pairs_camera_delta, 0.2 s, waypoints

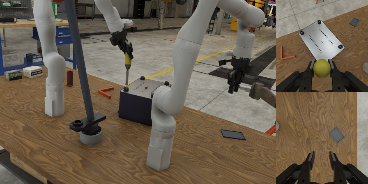R 440 -20 1136, -9 93 35, 72 -18 67, 40. L -50 -195 1276, 34 76 56, 52 34 -78, 34. Camera 627, 10 -93 -35

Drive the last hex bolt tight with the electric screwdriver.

R: position x=+0 y=+0 z=+0 rotation rx=+0.0 ry=-0.1 rz=+0.2 | L: position x=+0 y=+1 z=+0 rotation rx=-0.1 ry=+0.0 rz=-0.1 grip=-33
